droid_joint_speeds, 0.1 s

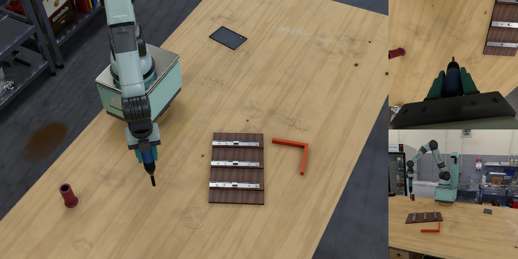R joints 46 21 -3 118 2 41 0, 270 -334 263, 0 0 -100, 76 65 0, 36. Camera 917 -1001 1465, -37 53 -77, 86 51 -6

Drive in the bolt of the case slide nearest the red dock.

[-0.52, 0.17, 0.06, -0.11, -0.03, -0.07, 0.59, 1.00]
